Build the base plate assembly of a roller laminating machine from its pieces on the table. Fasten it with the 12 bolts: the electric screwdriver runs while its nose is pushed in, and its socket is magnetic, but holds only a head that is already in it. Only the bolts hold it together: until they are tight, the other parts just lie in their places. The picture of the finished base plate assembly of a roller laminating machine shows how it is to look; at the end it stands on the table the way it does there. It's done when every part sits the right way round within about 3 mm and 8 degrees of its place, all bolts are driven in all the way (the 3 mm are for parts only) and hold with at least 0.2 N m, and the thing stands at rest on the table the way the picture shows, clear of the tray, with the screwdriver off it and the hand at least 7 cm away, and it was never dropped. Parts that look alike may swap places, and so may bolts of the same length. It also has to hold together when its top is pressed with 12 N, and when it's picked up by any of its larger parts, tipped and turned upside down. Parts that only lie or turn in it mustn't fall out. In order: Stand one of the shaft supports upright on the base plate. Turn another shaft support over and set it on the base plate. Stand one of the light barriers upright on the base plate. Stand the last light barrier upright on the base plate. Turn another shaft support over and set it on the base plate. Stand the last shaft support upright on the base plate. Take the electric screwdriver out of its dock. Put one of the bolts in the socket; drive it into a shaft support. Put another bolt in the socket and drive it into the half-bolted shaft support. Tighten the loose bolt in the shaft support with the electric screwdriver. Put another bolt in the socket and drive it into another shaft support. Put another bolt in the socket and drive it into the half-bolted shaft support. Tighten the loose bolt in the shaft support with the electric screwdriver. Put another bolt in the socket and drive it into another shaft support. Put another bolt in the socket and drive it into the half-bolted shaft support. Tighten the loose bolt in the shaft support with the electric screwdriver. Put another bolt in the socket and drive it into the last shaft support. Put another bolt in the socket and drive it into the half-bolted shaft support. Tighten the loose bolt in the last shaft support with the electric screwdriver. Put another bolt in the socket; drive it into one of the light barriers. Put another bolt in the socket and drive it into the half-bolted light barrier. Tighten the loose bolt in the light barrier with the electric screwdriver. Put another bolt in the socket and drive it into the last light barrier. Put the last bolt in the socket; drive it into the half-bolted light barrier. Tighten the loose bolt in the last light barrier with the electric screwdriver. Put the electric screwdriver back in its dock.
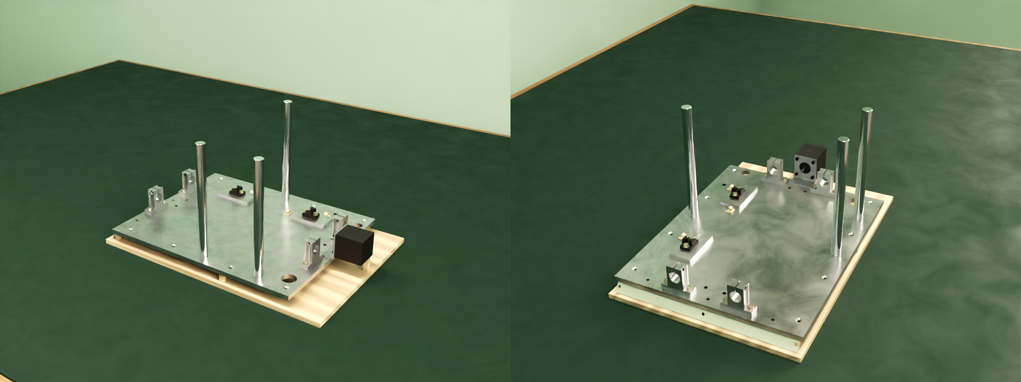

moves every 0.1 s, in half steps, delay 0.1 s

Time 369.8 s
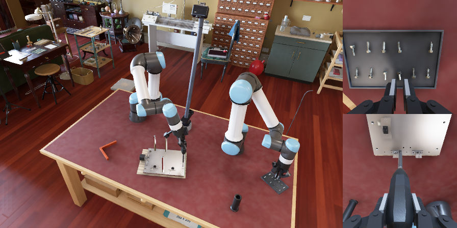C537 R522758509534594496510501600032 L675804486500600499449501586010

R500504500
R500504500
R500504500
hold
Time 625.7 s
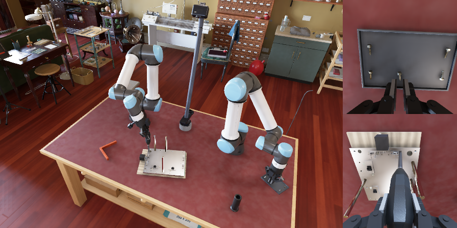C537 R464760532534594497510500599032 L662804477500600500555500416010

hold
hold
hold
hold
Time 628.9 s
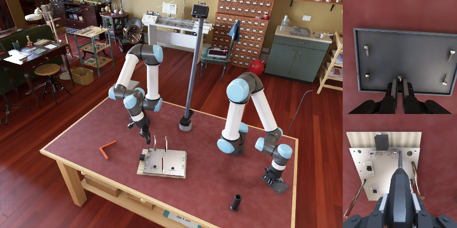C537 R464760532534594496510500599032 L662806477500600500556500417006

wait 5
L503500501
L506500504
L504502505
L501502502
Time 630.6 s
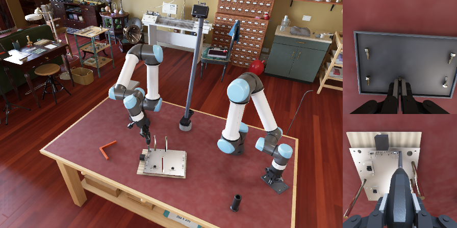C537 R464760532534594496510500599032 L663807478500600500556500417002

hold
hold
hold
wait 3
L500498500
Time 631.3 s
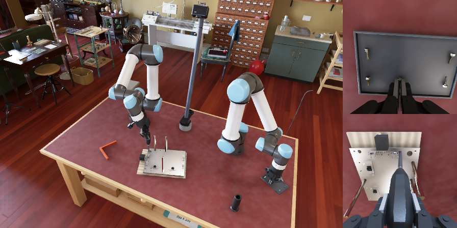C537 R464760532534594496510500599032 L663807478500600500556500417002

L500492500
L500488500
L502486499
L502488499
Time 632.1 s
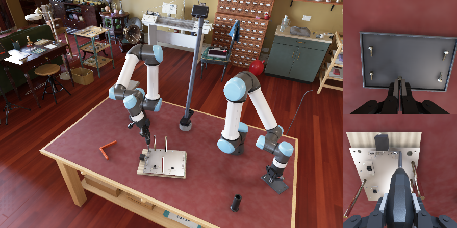C537 R464760532534594496510500599032 L663803478500600500556500417002

hold
hold
hold
hold
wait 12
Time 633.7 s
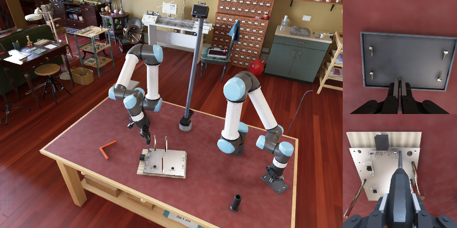C537 R464760532534594496510500599032 L663802478500600500556500417002

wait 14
R501502502 L497498499
R501498502 L496494500503498501500
R500490500 L488488503504494505500
R500482500 L479482506506492510500
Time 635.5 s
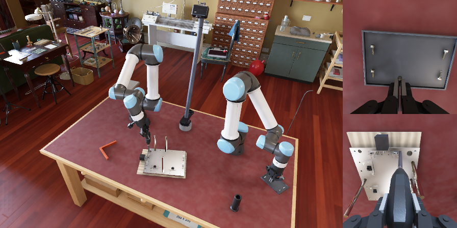C537 R464760532534594496510500599032 L662801478499600501557501418002

R500468500 L465476510509490516500
R502462499 L452470511513486521500
R512462497 L446470511515482522500
R525460492 L442470512520480522500
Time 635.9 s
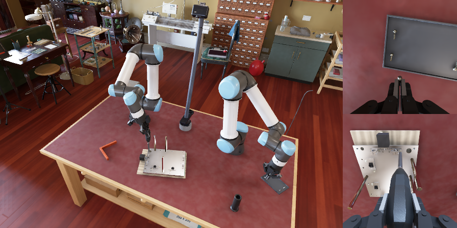C537 R464753532533594496510501599032 L653796480487599507563514424002

R545460488 L440472516524480523500
R565460485 L439472514526482522500
R581462482500500500500 L441474513525482518500
R592464478500500500500 L440476516528482517500
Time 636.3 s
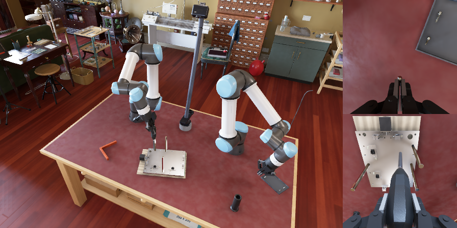C537 R476745529533594497510500599032 L640790483470593520570536438002

R598468476500500500500 L438478517529484514500
R601470477500500500500 L437480515530484511500
R599472477 L437482515532484511500
R601474477 L437484515533484508500
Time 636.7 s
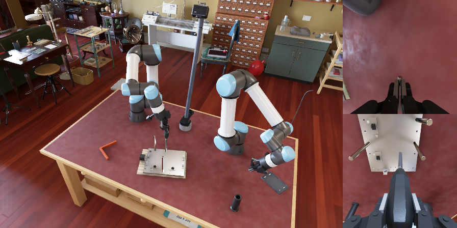C537 R498738524531595497510500599032 L627785487459585535573553457002

R602478476 L437486515533486506500
R601480477 L439486514532488504500
R601482477 L440488516533488502500
R602482476499500496500 L438490517535488501500
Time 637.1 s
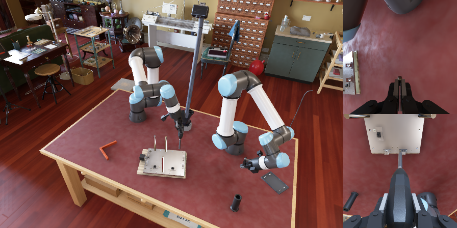C537 R520733519531595497510500599032 L613782490453573549575562478002

R596486476 L435492515536488498500
R582488480499500496500 L437492515535490497500
R565492485 L437492515535490495500
R544494491 L437494515534490493500
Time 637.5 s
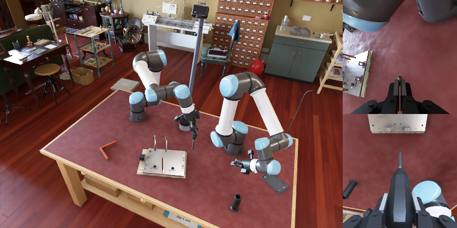C537 R540730515533594497510500600032 L599780493450560563578563501002

R523496493 L435496515535492490500
L437498515535492490500
R500498500 L439500514532492489500
L437500515532494487500
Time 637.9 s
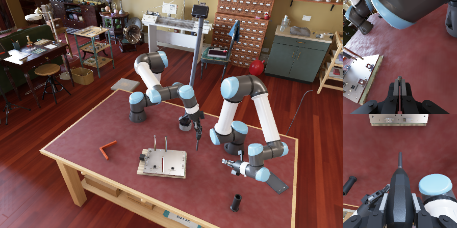C537 R544730514533594496510500599032 L585780497451547573582554521002

L435502515533496487500
L439502514531496485500
L437504515533496485500
L439504514530496484500
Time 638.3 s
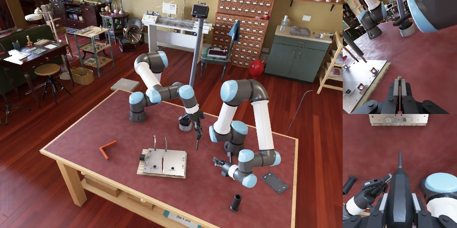C537 R544730514533594496510500599032 L571780500453534582586537534002

L439506514529498482500
L439506514529498482500
L439508514529500482500
L444506516526500483500
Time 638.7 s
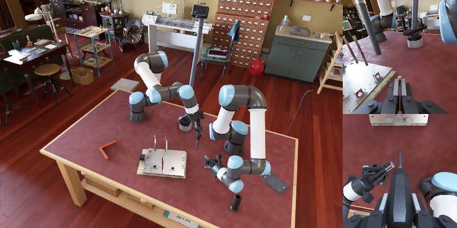C537 R544730514533594496510500599032 L557781503456521588590516541002

L452502519520498485500
L463498521513498490500
L471494525510500494500
L482492525
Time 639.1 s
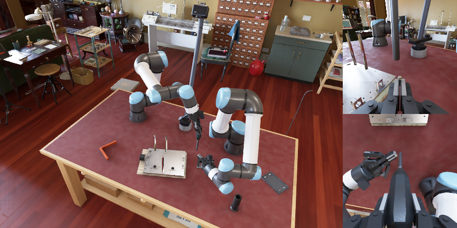C537 R544730514533594496510500599032 L547781508459513590591501542002

L490492519
L494494511
L496496506
hold
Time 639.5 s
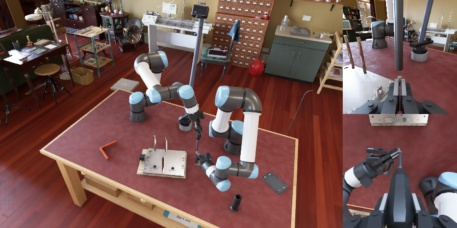C537 R544730514533594496510500599032 L545780511459512590591500542002

hold
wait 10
L500496500
L500492500
L500488500
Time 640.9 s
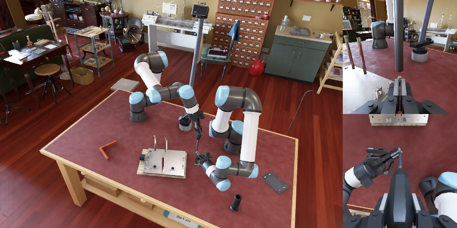C537 R544730514533594496510500599032 L545779512458512590591500542002

L500488500
L500492500
L500494500
L500492500
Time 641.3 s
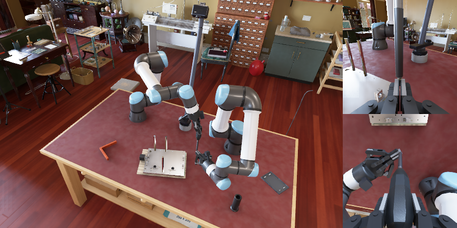C537 R544730514533594496510500599032 L545777512459512590591500542002

L500488500
L500486500
L500488500
L500492500
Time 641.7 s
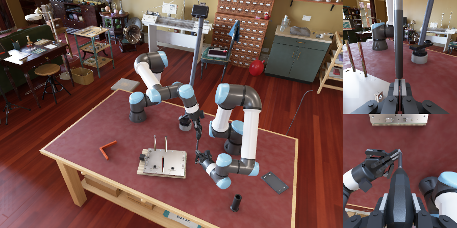C537 R544729514533594496510501599032 L545775511459513590591501542002

hold
L500498500
L500504500
L500508500
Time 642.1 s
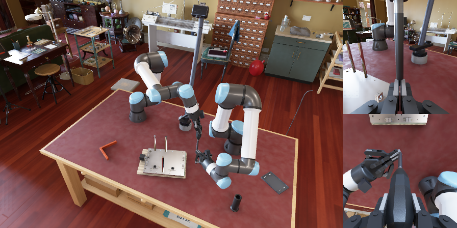C537 R544729514534594496510500600032 L545775511459513590591500542002

hold
hold
hold
hold
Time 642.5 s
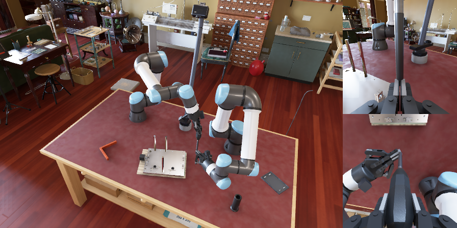C537 R544730514534594496510500599032 L545776511459512590591500542002

hold
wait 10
L500500500500500500504
hold
hold
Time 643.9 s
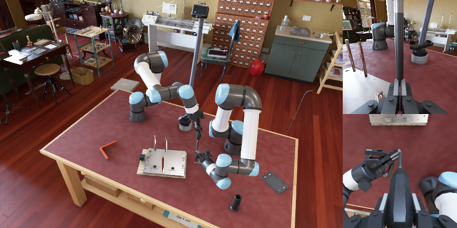C537 R544730514533594496510500599032 L545776511458512590591500542007

hold
hold
L501500497
L503500492
L507502484
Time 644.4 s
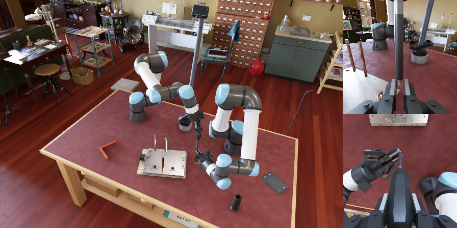C537 R544730514533594496510500599032 L545776511458512590591500542010

L511502480
R492498501 L521504477497500503500
R479500502 L528504474492500507500
R458502504 L537504474486500512500
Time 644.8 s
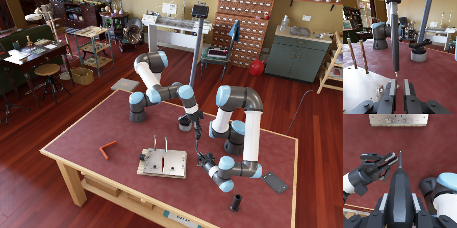C537 R543730514533594496510501599032 L549776506458513590591503542010

R441504509 L546504479481500516500
R422506510 L553506483476500521500
R409508511501500502500 L558506483473500524500
R404510513 L559506485472502522500
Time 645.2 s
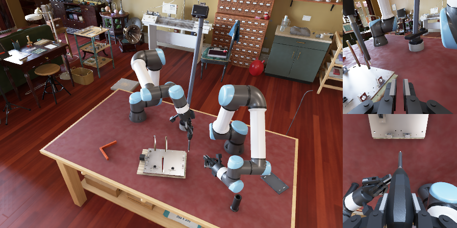C537 R528732516534594496510501599032 L560778502455521587589522541010

R402512514 L557506486472502522500
R402512514 L557506486471502520500
R402514514 L559506485471504520500
R404516513 L559506485469506519500
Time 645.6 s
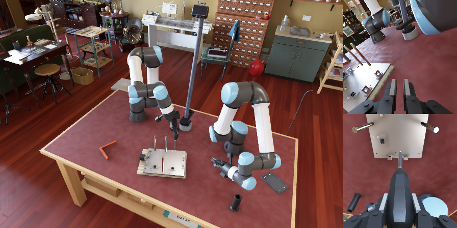C537 R507735519534594496510501599032 L573779498451531582583544533010

R404520513 L559506485469506519500
R404522513 L557506486470506516500
R406522512 L556508484470506516500
R408524511 L558508483469508515500
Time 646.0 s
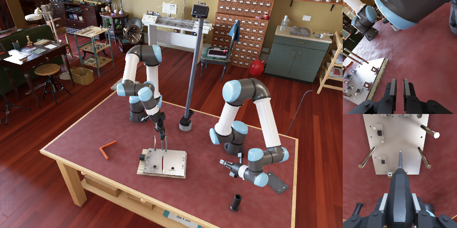C537 R485740522534594496510500599032 L586780495449542575577562518010

R409528511 L559508485467508515500
R426530508500500500500 L557508486468510513500
R438532508 L558508483468510511500
R461532505 L558510483468510511500
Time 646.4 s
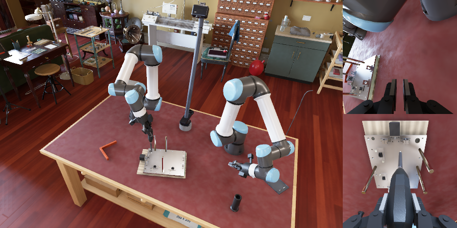C537 R467746524534594496510501599032 L599782491448553567570572497010

R479532502 L558510483468512511500
R492528501 L558510483467512509500
R496524501 L558510483466512507500
R500516500 L559510485467514505500
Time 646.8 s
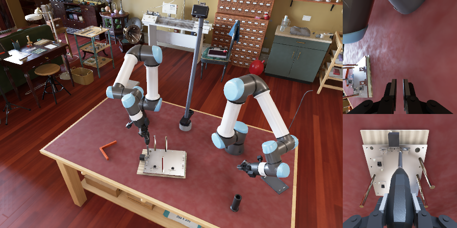C537 R463753524534594496510500599032 L612784487448564556562574473010

R500510500 L559510485469514504500
L558510483467516505500
L560512482467516503500
L560512482467516498500
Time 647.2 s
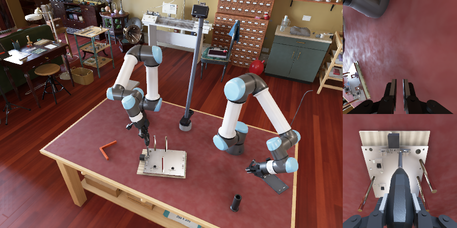C537 R463756524534594496510500599032 L625786484451575545555566449010

L556512484469518498500
L558512483470520495500
L558514483472518494500
L560514482471520492500
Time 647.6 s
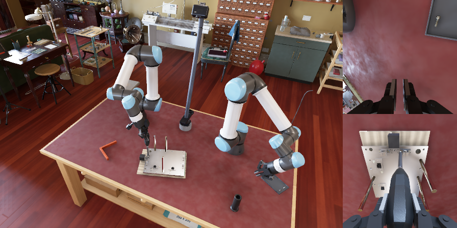C537 R463755524534594496510500599032 L639789480458585532548551428010

L558514483471520492500
L558514483472520490500
L560514482473522487500
L558514483476522484500
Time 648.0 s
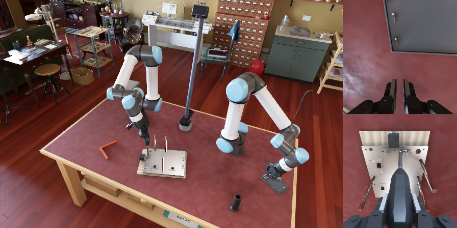C537 R463755524534594496510500599032 L652792476467592520537532413010

L558516483478524483500
L558516483480524482500
L558516483481522480500
L556516484483522479500
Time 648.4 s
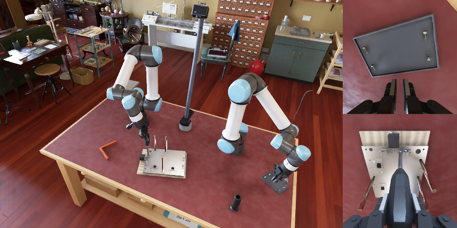C537 R463755524534594496510500599032 L665795472482598509523514404010

L554518485485522480500
L547522488488520481500
L535524490491516484500
L521524494496510489500
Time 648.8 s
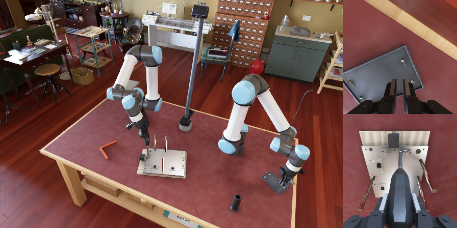C537 R463755524534594496510500599032 L676799470496600502509502400010

L511522496498504494500
L503518497
L500512500499500498500
hold
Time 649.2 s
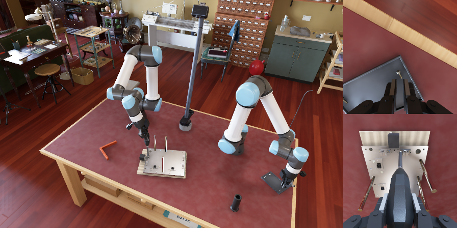C537 R463755524534594496510500599032 L679803469500600500506500400010

hold
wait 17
R501500502
R499502503
R499502503
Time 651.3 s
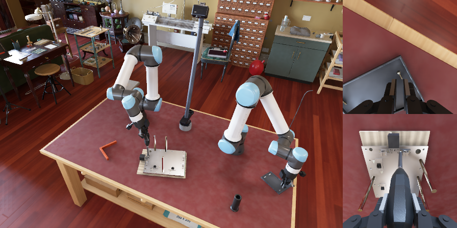C537 R463756525534594496510500599032 L679804469500600500506500400010

R501500502
R501502502
hold
R500504500
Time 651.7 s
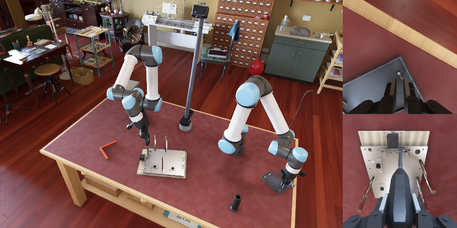C537 R463756525534594496510500599032 L679804469500600500506500400010

R500506500
hold
hold
hold
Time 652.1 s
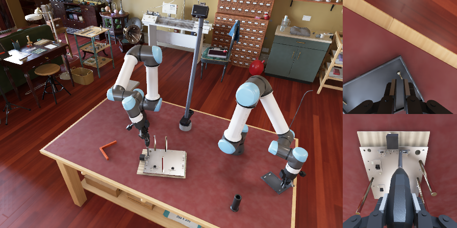C537 R463758525534594496510500599032 L679804469500600500506500400010

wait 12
R500500500
hold
R500502500
R500504500
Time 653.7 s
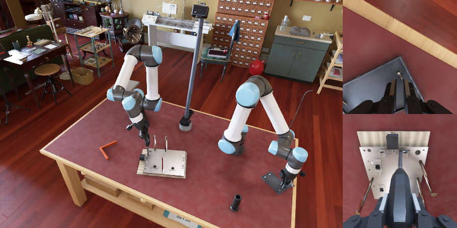C537 R463758525534594496510500599032 L679804469500600500506500400010

R500506500
R502502499
R504500500
R503500501
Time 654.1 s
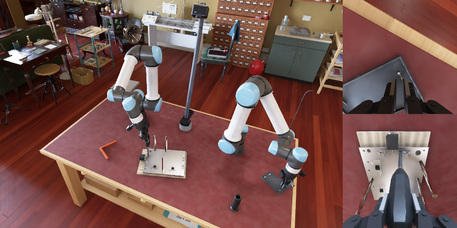C537 R463759525533594496510500599032 L679804469500600500506500400010

R498500501
R496500500
R494500500
R498500501
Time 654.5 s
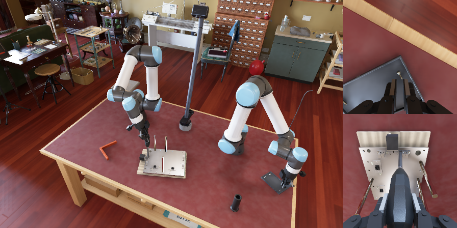C537 R463759525534594496510500599032 L679804469500600500506500400010

R502502499
hold
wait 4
R500504500
R500506500
